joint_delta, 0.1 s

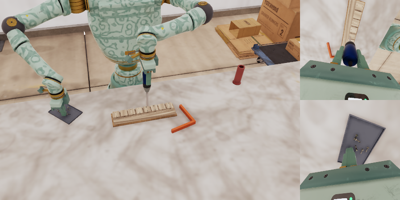R joints 88 66 -119 102 94 -64 -16, 407 -384 781, 0 0 -100, -97 26 0, 0. L joints 102 14 -96 88 126 -103 16, 487 23 987, 0 0 -100, -100 -1 0, 37. Torso joints 319. Base. Camera 1365 -165 1711, -71 16 -69, 22 98 0

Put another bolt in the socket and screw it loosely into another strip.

R515511504516511479507501 L501501501501500500500490
